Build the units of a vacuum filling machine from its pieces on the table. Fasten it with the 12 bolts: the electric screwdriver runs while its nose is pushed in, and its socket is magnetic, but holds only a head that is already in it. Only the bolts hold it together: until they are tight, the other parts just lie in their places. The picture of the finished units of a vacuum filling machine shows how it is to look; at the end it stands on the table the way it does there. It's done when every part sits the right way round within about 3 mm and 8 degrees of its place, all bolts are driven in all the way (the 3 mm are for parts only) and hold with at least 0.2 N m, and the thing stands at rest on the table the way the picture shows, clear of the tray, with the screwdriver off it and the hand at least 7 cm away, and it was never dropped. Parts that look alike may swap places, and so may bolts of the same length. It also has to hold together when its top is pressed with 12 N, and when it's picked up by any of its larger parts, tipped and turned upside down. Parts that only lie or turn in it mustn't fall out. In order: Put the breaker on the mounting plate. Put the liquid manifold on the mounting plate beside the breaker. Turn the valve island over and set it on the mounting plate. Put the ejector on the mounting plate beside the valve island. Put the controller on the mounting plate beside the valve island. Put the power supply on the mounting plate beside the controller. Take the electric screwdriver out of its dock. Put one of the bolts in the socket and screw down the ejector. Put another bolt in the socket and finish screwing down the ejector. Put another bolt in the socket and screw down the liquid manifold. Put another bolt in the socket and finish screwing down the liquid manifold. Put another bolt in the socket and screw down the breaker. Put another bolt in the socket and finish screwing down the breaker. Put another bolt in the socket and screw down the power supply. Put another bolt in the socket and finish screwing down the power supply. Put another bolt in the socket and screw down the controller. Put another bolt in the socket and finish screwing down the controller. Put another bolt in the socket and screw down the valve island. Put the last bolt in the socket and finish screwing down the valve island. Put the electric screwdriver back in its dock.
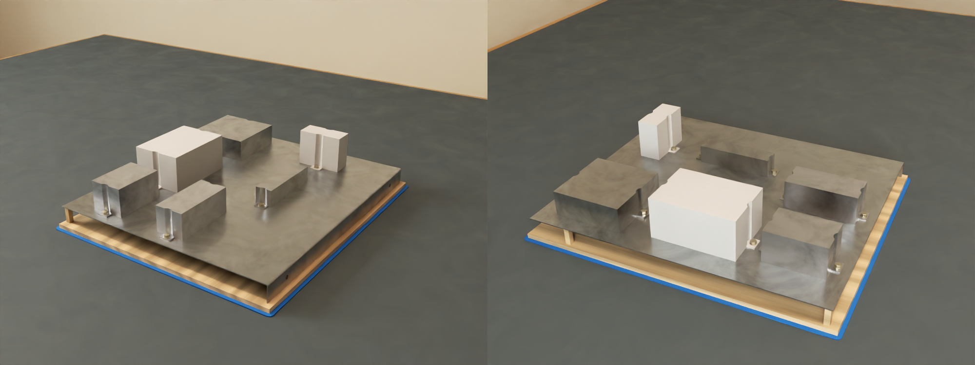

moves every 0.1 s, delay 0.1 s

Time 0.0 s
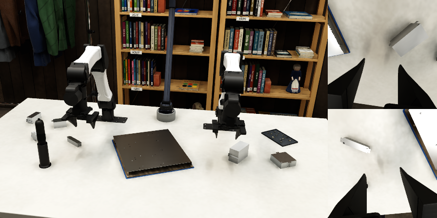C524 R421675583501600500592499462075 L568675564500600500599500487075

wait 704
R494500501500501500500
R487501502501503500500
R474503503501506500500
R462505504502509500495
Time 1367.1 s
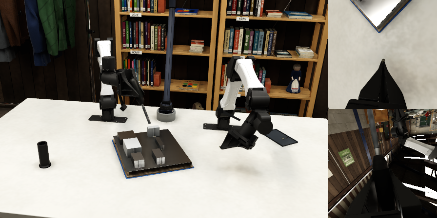C524 R481637581582493443558504582032 L557681553450586493555538574001

R502491499 L444494501505506507500
L444494504506507507500
L444493508506507506500
L445492511506507506500
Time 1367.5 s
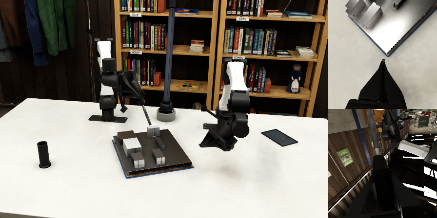C524 R482638581582493443557504582032 L536679554442581504558538572001

L446492514506506506500
L446493516507506505500
L447493519508507505500
L449493522508507505500
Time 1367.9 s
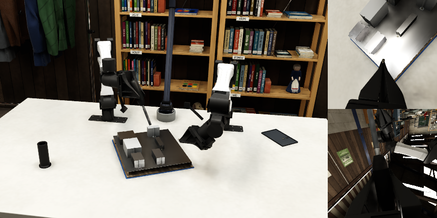C524 R482638581582493443557504582032 L516676559437576515562537570001

L451494526508507504500
L455494527508506503500
L462495523506505503500
L470496519505504502500
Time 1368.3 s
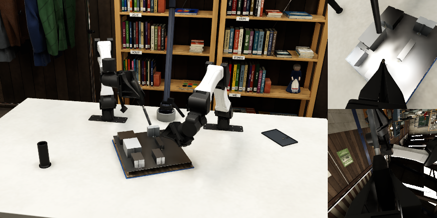C524 R482638581582493443557504582032 L499674569435571528566534568001

L481497512504503501500
L489497507502502501500
L494496504
L496496503
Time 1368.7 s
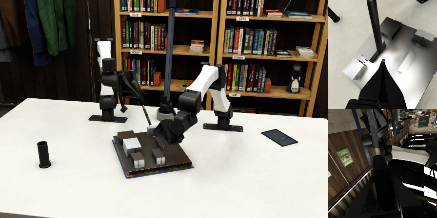C524 R482638581582493443557504582032 L494672572435569532567533566001

L497495502
L497495502
hold
hold
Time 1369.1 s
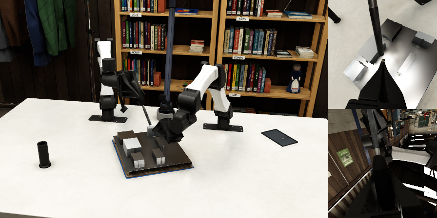C524 R482638581582493443557504582032 L493671573435569532567533566001

hold
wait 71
L500498501501500500500
L499497501502499500500
L498495502502499500500
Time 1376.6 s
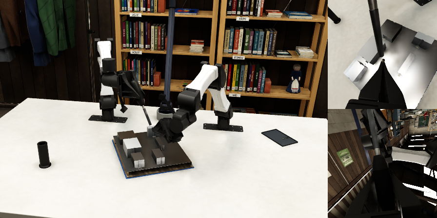C524 R482638581582493443557504582032 L493671573435569532567532567001

L498495502503499499500
L498495502503499499500
L498496502
L499497502501499500500
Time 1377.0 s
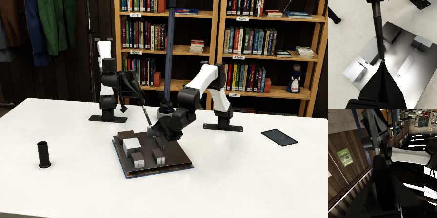C524 R482638581582493443557504582032 L492669573435569533567529569001

R500489499 L499497502
hold
R501490499 L499497501501500501500
R501491499495500499500 L498497501
R500492498 L497496501
